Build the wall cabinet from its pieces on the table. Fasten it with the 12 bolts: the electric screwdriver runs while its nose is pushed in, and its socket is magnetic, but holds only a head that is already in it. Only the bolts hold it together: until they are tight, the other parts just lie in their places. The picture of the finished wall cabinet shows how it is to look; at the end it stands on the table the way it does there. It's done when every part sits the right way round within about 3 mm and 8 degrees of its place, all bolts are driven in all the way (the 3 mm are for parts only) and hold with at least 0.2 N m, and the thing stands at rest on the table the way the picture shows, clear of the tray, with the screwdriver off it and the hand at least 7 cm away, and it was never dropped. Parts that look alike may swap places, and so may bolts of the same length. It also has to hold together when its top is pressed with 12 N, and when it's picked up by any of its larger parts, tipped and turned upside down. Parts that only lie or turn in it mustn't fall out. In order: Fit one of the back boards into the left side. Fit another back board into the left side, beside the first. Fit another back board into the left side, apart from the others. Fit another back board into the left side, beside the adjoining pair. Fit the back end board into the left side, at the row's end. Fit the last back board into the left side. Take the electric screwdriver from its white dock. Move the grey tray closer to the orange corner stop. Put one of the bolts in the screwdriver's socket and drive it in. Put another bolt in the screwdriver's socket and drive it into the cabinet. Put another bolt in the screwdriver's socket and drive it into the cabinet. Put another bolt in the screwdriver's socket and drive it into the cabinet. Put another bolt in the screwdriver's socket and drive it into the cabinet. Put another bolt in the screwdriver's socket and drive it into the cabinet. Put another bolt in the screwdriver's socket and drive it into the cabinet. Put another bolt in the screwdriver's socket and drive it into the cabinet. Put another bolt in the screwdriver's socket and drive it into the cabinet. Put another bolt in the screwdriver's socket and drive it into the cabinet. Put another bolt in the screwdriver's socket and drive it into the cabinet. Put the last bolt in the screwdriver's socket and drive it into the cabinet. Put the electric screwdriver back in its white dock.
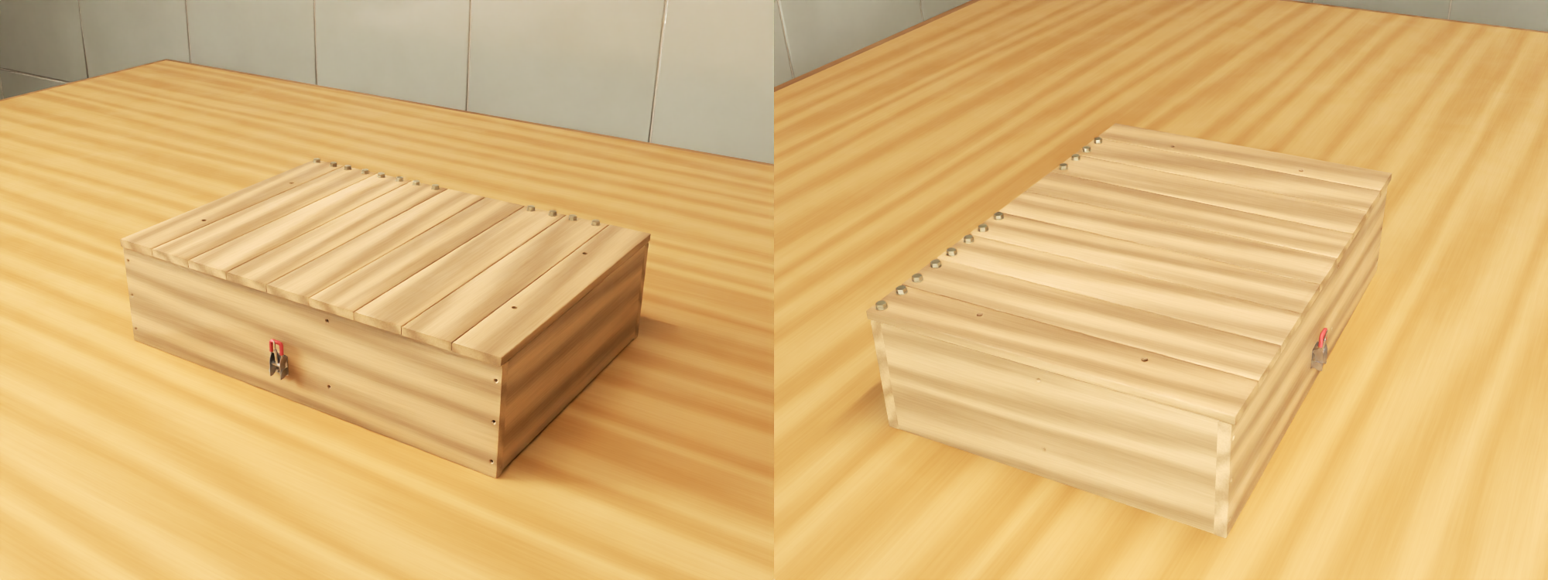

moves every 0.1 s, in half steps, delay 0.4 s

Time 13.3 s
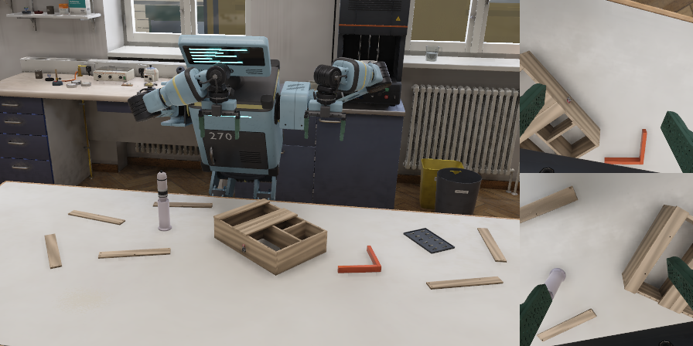C522 R470651700500600500598500483110e403629719 L560651699499600500599501483110e613608754

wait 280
R501500498
R502502493498500499500
R503504489493498498500
R503504482491496496500
R505504474488496495500
R507506467484496494500e490498503
R508506462479492493500
R507502457477490492500
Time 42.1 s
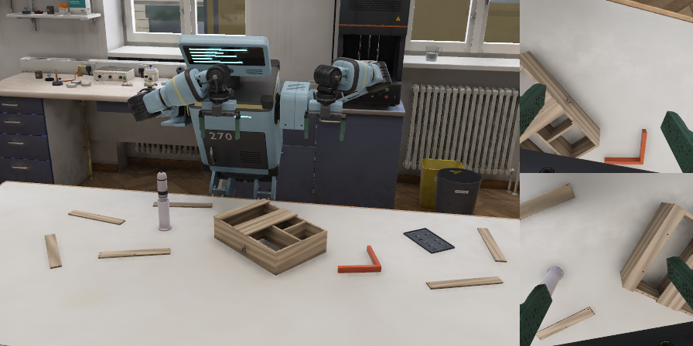C522 R471651698501600498599499483110e403629719 L560651699499600500599501483110e613608754

R507500450473490493500e487498504
R507500444469488494500
R508496440465484495500
R507490434462482496500e483498505
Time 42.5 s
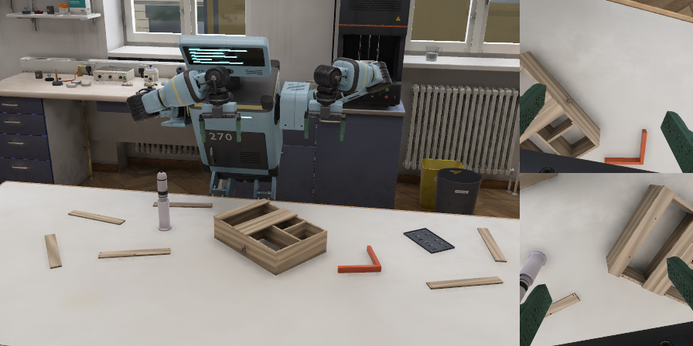C522 R472652691505599486599493488110e402629720 L560651699499600500599501483110e613609754

R504486431458480499500 Le502492499
R504478431455478502500
R504472431451474503500
R502470431448472508500
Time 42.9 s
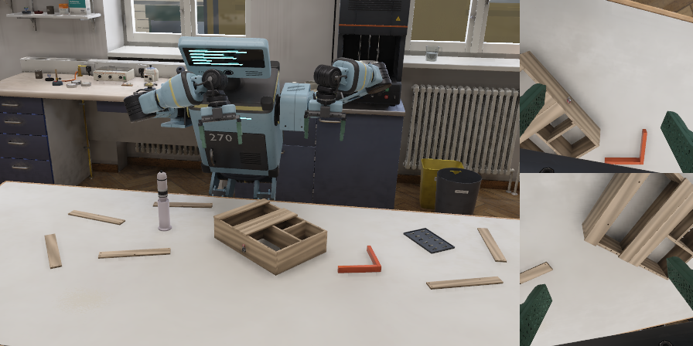C522 R474652680512593466599487500110e399630720 L560651699499600500599501483110e613609754

R500458434444470514500
R504452441441468519500
R504446449436466524500
R507442459435466528500
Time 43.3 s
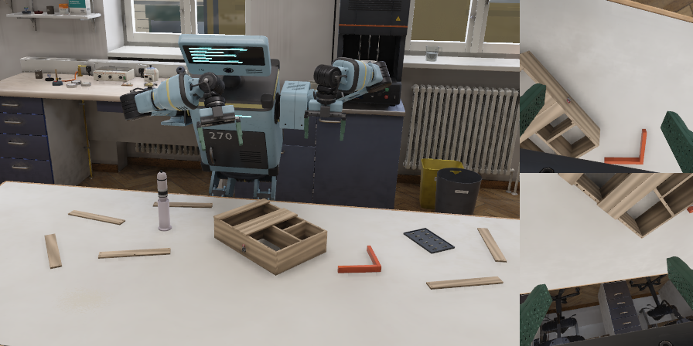C522 R475648665519578440598492520110e395629721 L560651699499600500599501483110e614608754

R510440470432464533500
R514442484430462540500
R518448499429464545500
R524454512428464549500
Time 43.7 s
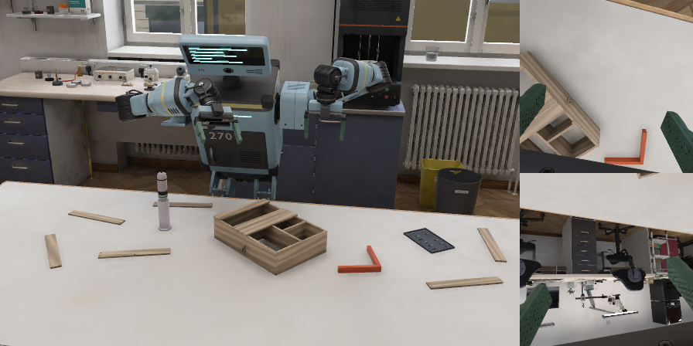C522 R475637651528549417589519541110e390630723 L560651699499600500599501483110e614608754

R523456523430464548500
R512448528438466538500e466490520
R501444533444466530500
R494448539445468532500
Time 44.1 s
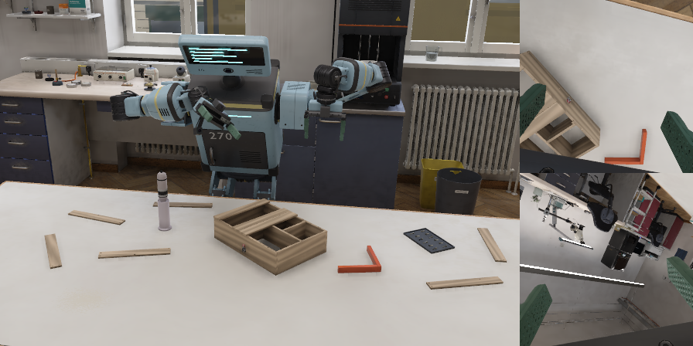C522 R478625647542514411564565541110e384631725 L560651699499600500599501483110e614608754

R491456544446468536500
R489474549447470540500
R483490552448472544500
R480504553451472547500
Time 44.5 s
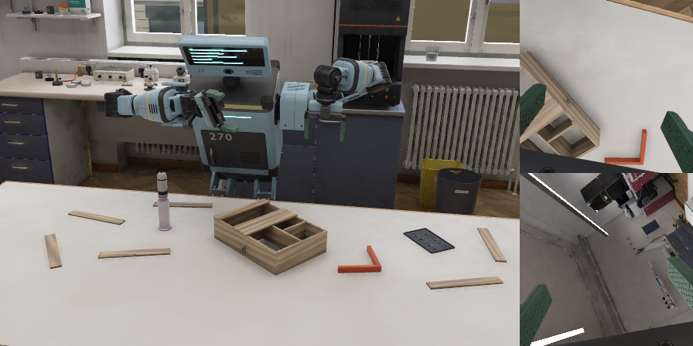C522 R481615653564490424531594514110e377630729 L560651699499600500599501483110e613609754

R475516551453472548500
R466530549456472550500e467492532
R458542545458474551500
R449552539463476554500
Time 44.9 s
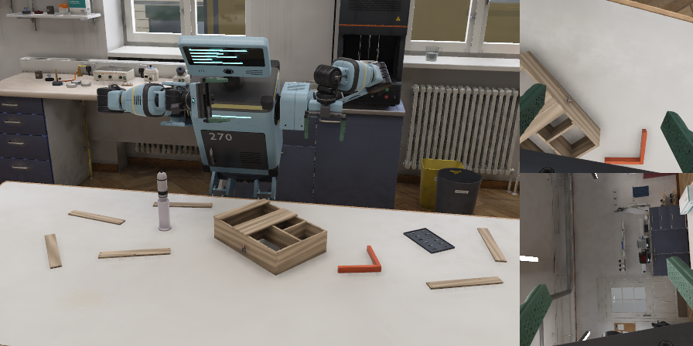C522 R478608664583486446502597478110e369626735 L560651699499600500599501483110e613609754

R440558537467476555500e472492533
R431562534469478554500
R423566528473480553500
R416566525478480556500
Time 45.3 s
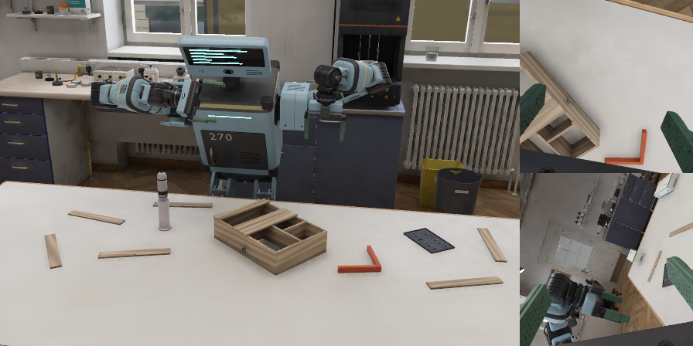C522 R471614674594505465476580445110e362624743 L560651699499600500599501483110e613609754

R409564523482480555500e477496529
R402560521485482552500
R396556521489486551500
R396554521493488550500
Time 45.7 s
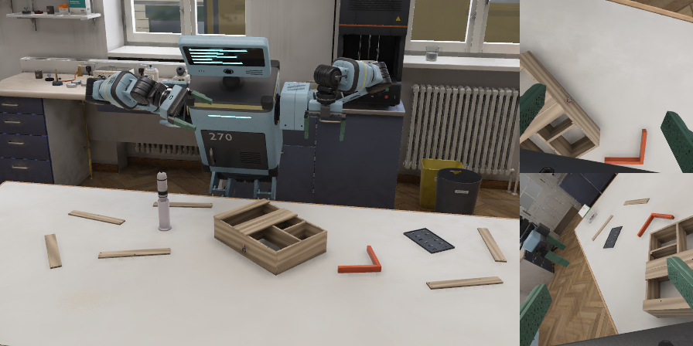C522 R456628682590536476460550424110e355622751 L560651699499600500599501483110e613609754

R396544523494488547500
R394538523498490546500e486506525
R396532523502492543500
R401526523504492538500
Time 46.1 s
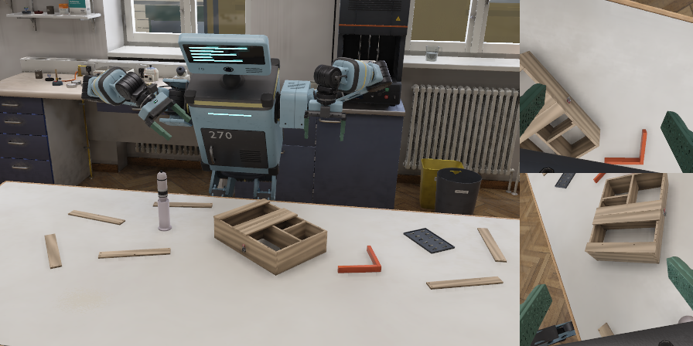C522 R435641687573566480455524414110e350621758 L560652699499600500599501483110e614608754

R406520526506494536500
R412518528505496534500
R419514529507496531500
R425512527508494529500
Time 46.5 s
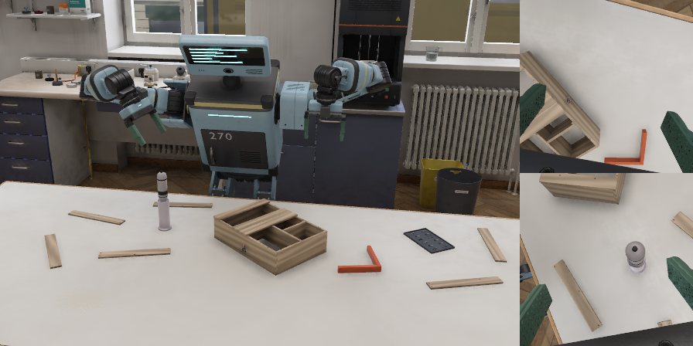C522 R412650692548586484457507410110e347622764 L560652699499600500599501483110e614609754

R432512525509494526500
R442510524508496523500
R450506522507496519500
R456504521507496517500
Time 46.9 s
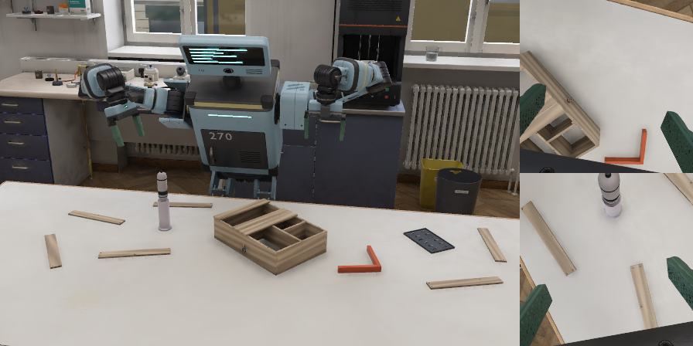C522 R393654698526596489460500408110e344623770 L560651699499600500599501483110e614608754

R464502518506498515500
R473502514505498511500
R482502509504498507500
R489500505
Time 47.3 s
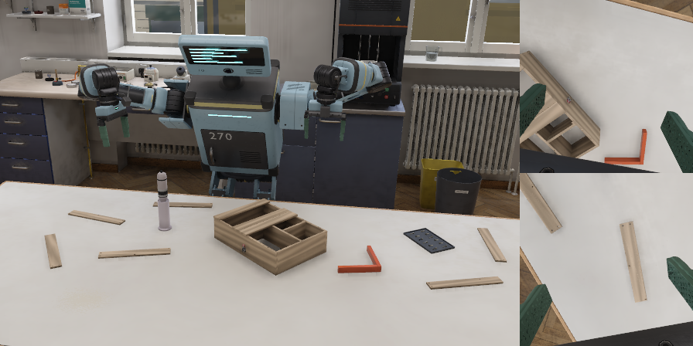C522 R379656704509599496464499407110e343624773 L560651699499600500599501483110e614608754

R495500504501500502500
hold
hold
hold
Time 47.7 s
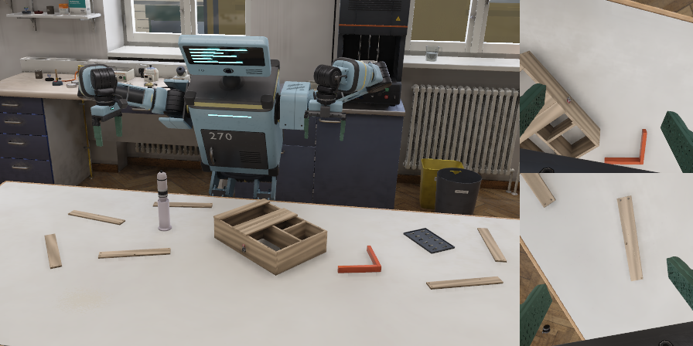C522 R373656707501600500466500406110e342624774 L560651699499600500599501483110e614608754

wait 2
R504508493
R510522485500500500480
R518544466502502499500
R527564449
R533574439500504500500
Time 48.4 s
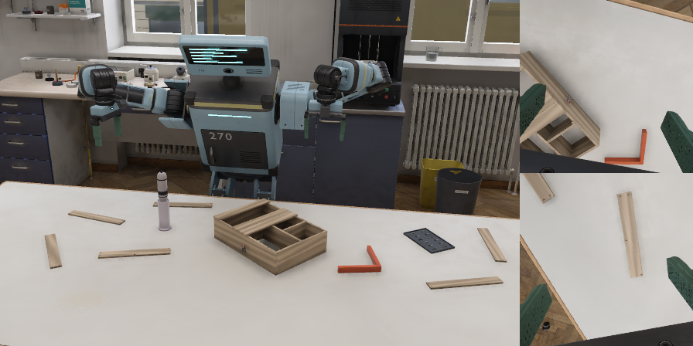C522 R372656707500600500466500406110e342624774 L560651699499600500599501483110e614608754

R533572441
R528558451e521508457
R518540466498502501500
R509520481
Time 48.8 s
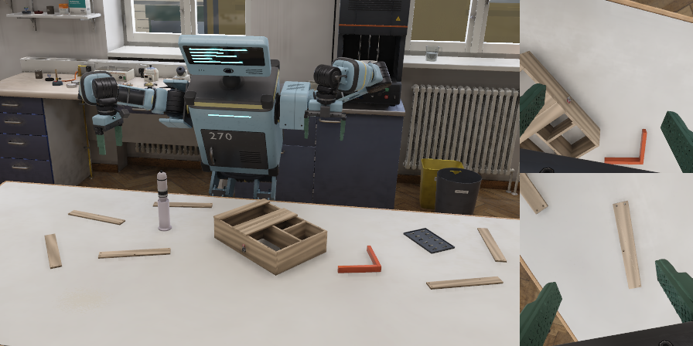C522 R376665700501600501465501406090e344626768 L560651700499600500599501483110e613608754

hold
hold
R500500500
hold
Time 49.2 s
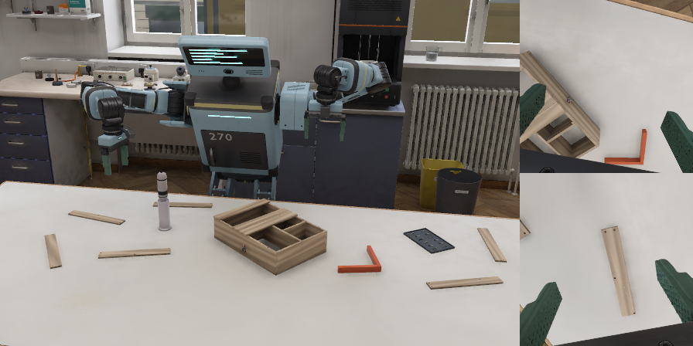C522 R382678690500600501463501407090e348628759 L560651699499600500599501483110e613609754

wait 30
R500504500
R496514501
R488530503500500500482
R477552508
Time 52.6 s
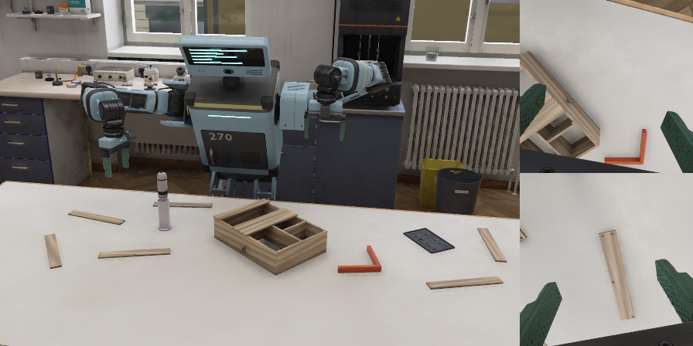C522 R382679689500600500463500407090e349628758 L560651699499600500599501483110e613609754

R468570513
R464580514
R464584514e484528519
R462586513500502500500
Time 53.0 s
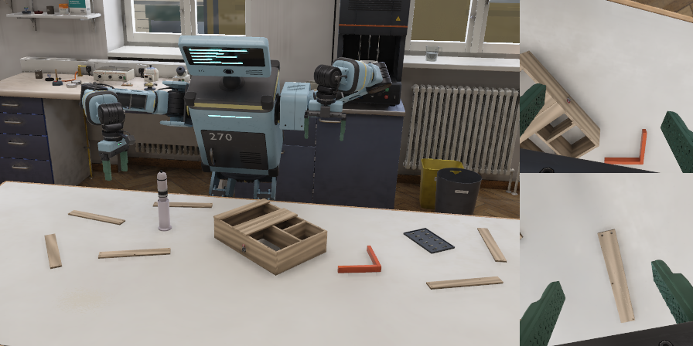C522 R381683689500600500463500407076e348630759 L560651699499600500599501483110e613609754

R464584512
R470584512
R481570507
R491562505
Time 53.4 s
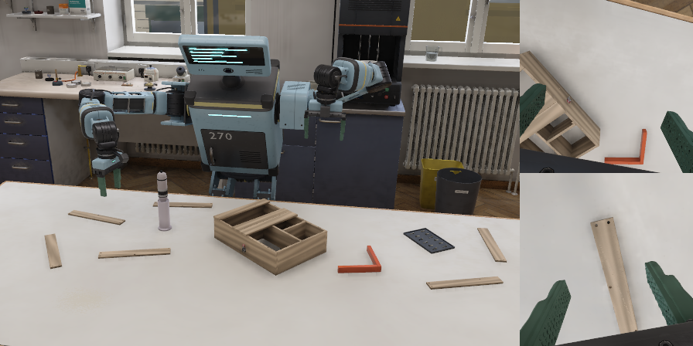C522 R373700692500600500463500407072e344637763 L560651699499600500599501483110e614608754

R499554502
R501538502
R501522502e501502496
R500510500
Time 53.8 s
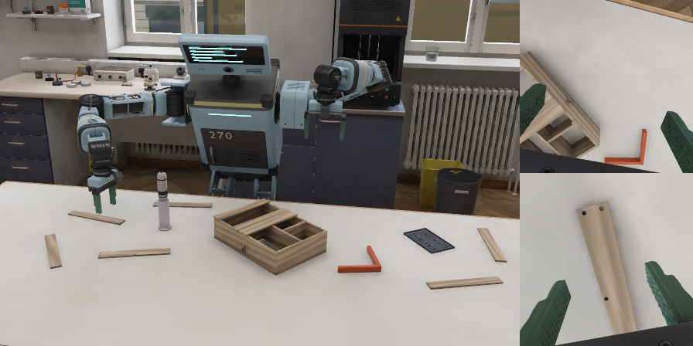C522 R367717694500600501462501408072e343643765 L560651699499600500599501483110e614608754

hold
hold
hold
hold
